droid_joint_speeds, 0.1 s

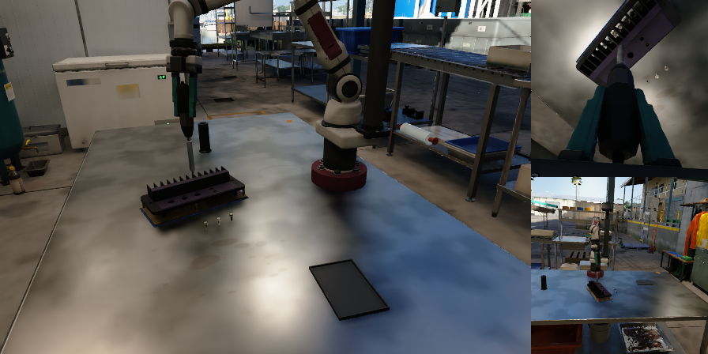R joints 5 24 83 -12 80 -86, 451 4 257, 11 16 -98, -82 57 0, 32. Camera 518 965 480, -25 -88 -40, -96 29 -2

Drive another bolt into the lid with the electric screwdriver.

[0.10, 0.20, -0.23, -0.01, 0.06, -0.11, 1.00]
